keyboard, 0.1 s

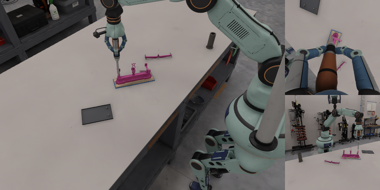R -128 596 858, -3 100 2, -10 -2 100, 22, tips 0 -26 145, 14 6 143, -14 7 143. Base. Camera 836, 0 73 69, 100 1 0

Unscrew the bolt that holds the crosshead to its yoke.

> k1 e8 x14
